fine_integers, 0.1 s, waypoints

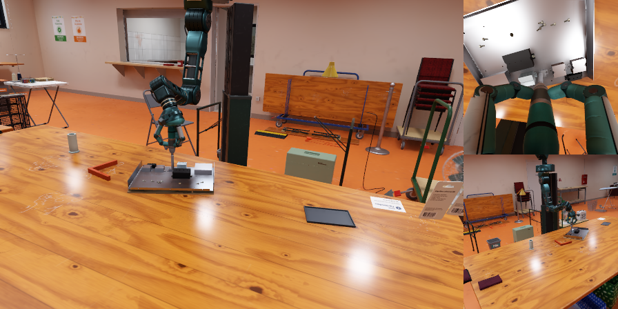R 210 355 124, 1 0 -100, 61 -80 0, 24, tips 0 -21 136, 18 11 136, -16 9 136. Base. Camera 199 1485 494, -19 -92 -34, -98 19 5
20978,35516,12385,29758,10029,129,2394,0,-2108,13592,1836,1060,13615,-1604,926,13572,0,0,0

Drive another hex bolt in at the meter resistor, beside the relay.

20802,35244,12324,29839,10084,33,958,0,-703,12784,-265,-141,11822,296,-174,11884,28,0,-9
